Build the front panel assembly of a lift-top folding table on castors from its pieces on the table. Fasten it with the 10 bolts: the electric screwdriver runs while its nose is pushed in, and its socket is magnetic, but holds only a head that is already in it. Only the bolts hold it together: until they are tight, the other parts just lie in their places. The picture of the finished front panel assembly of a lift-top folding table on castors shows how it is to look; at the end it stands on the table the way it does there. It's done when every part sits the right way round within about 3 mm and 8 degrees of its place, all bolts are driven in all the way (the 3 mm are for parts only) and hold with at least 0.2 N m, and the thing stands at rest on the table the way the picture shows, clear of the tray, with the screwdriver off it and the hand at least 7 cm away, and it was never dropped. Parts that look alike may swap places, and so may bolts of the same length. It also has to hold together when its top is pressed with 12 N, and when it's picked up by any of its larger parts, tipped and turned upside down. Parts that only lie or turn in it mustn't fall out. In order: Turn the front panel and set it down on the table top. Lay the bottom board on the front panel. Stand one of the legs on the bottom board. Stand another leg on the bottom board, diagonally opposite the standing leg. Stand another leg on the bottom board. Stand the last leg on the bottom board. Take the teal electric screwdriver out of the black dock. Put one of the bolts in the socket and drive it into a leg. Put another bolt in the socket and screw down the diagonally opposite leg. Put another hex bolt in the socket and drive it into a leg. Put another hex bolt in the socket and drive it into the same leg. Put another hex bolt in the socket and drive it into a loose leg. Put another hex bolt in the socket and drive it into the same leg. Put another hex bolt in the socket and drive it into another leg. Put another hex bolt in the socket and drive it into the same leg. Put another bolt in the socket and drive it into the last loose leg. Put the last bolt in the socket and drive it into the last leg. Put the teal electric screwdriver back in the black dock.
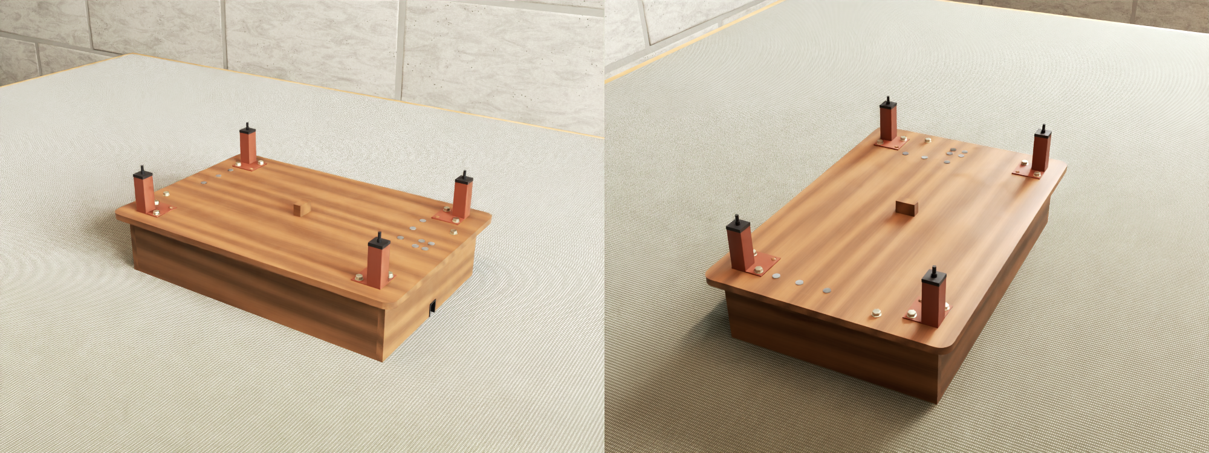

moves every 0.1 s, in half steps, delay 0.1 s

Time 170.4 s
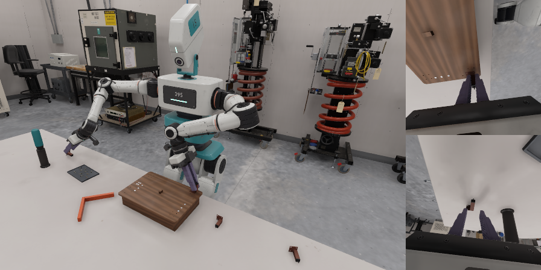C524 R307662541431569523468500405037e357574588 L500651442537591479550499587012e544564437

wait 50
L500504500498502498500
L500510502496502496500
L502516504496500494500
L504518502496500494500e478504498
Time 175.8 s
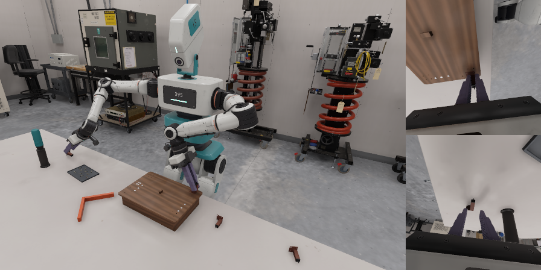C524 R307662541431569523468500405037e357574588 L500652442538590478551500586012e543565437

Re500500500 L502516500498500496500
L500512500498500498500e488504501
L500508502
L500508502
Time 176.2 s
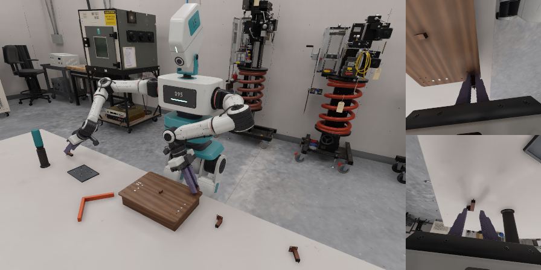C524 R307663541431569523468500405037e357574588 L501654442541588475550501586012e539566437

L500510502
hold
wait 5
L500508500
L500504500
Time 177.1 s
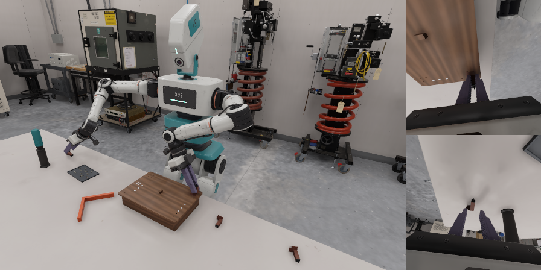C524 R307662541431569523468500405037e357574588 L501654442541587475550501586012e538566437

L500502500
L500498500
hold
L500500502
L498504502
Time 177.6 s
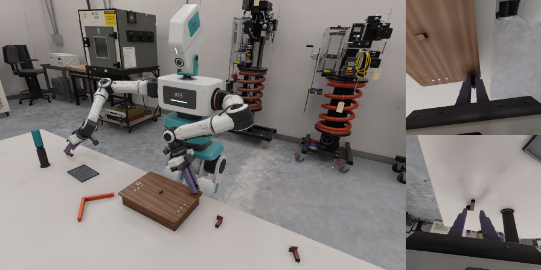C524 R307662541431569523468500405037e358574588 L501654442541588476551500586012e539566437

L498506502
L498508502
L498510502
hold
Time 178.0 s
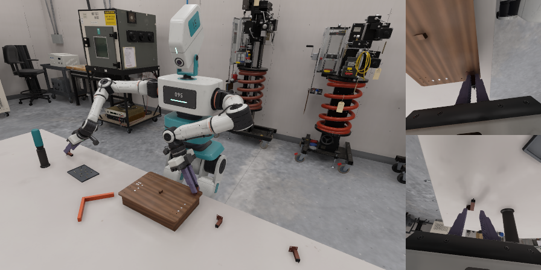C524 R307662541431569523468500405037e358574588 L501654443541588475550501586012e538566437

hold
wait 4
L500508500
L500506500
L500504500
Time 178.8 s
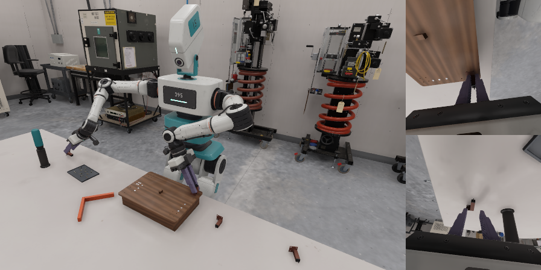C524 R307662541431569523468500405037e358574588 L501654443541588475550501586012e538566437

L500500500
L500496500
hold
L498500502
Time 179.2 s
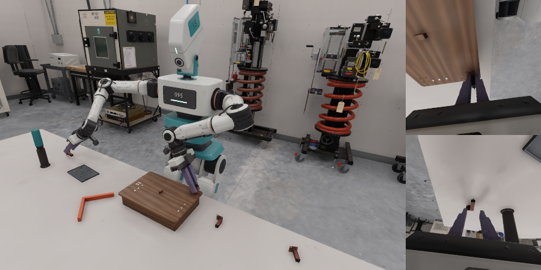C524 R307662541431569523468500405037e357574588 L501654443541588476551500586012e539566437

L498506502
L500508500
L500506500
L502508500
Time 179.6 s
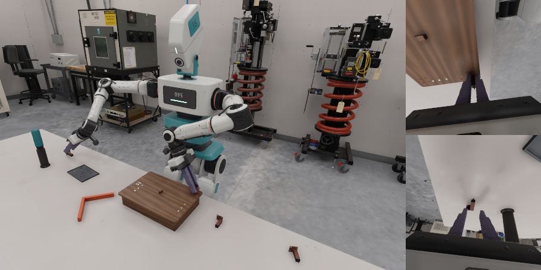C524 R307662541431569523468500405037e358574588 L500654443541588475551501586012e539566437

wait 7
L502506500
L502502500
L502500498
L502498500
L502498500
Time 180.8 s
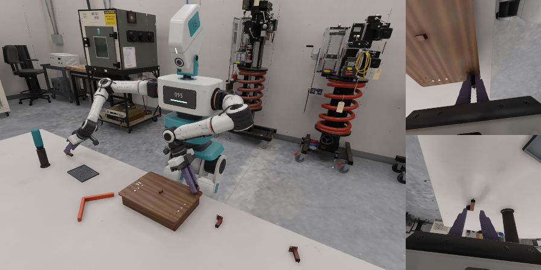C524 R307662541431569523468500405037e357574588 L501654443541588475551500586012e539566437

L500500500
L500506500
L500508500
L502508500
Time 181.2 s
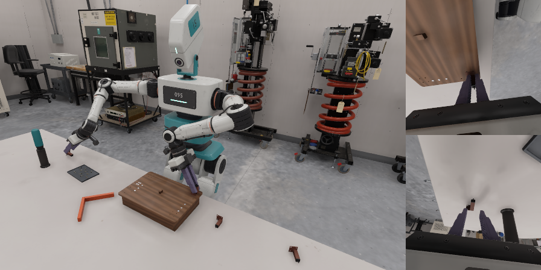C524 R307662541431569523468500405037e358574588 L501654443541588475550501586012e539566437

hold
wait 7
L500504500
L500500500
L500496500
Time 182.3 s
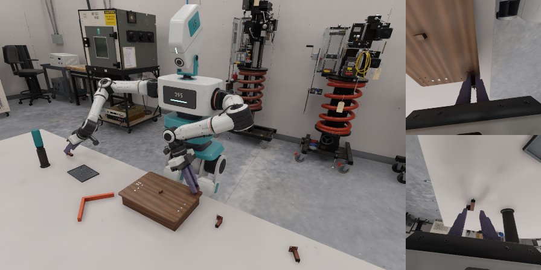C524 R307662541431569523468500405037e358574588 L501654443541588475550501586012e539566437

L500496498
L498498498
L498504498
L498508500
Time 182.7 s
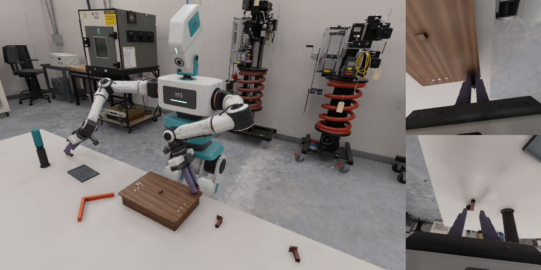C524 R307662541431569523468500405037e358574588 L501654443541588476551500586012e539566437

L498508500
L498510500
hold
hold
hold
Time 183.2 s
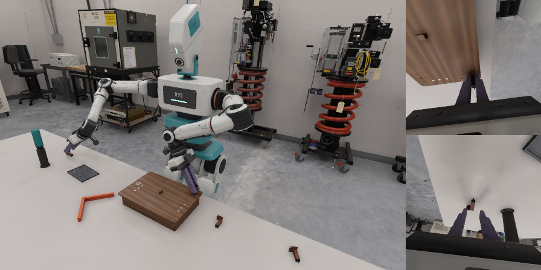C524 R307662541431569523468500405037e358574588 L500654443541588475550501586012e538566437

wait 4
L500508500
L500506500
L500502500
L500498500
L498498500
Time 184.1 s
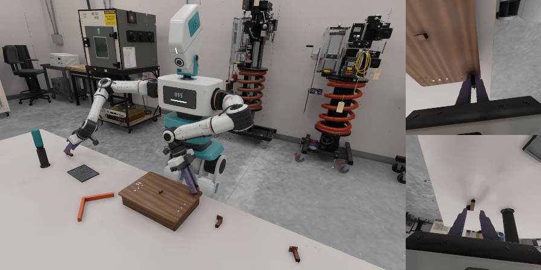C524 R307662541431569523468500405037e357574588 L500654442541588475551501586012e539566437

L498500502
L498504502
L500506500
L500508498
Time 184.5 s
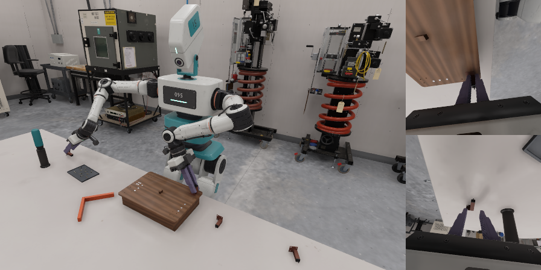C524 R307662541431569523468500405037e358574588 L500654443541588475551501586012e538566437

L500510500
hold
hold
hold
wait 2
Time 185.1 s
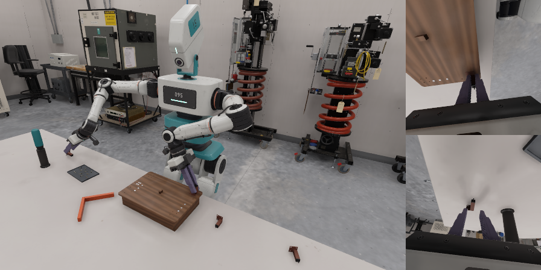C524 R307662541431569523468500405037e357574588 L500654443541588475550501586012e538566437

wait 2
L500506500
L500504500
L502500500
L502496500
L502496502
L502500502
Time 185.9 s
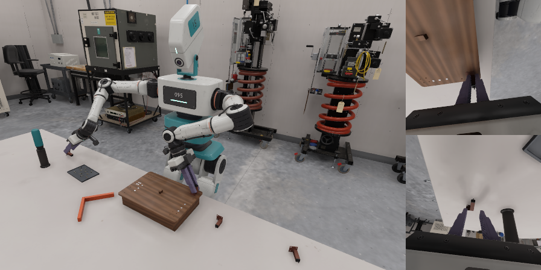C524 R307662541431569523468500405037e358574588 L500654443541588476551500586012e539566437

L502506502
L502510500
L500508500
hold
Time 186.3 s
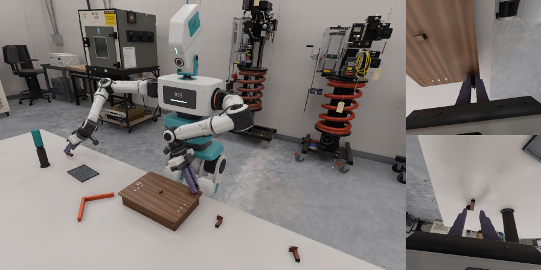C524 R307662541431569523468500405037e358574588 L501654443541588475551501586012e539566437

L500510500
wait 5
L500508500502500500515
L500506498502500500511
L500504498
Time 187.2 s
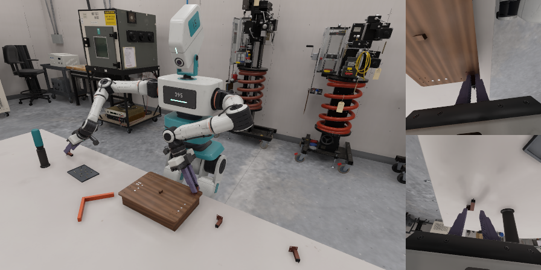C524 R307662541431569523468500405037e358574588 L501654443541588475550501586012e539566437

hold
hold
hold
hold
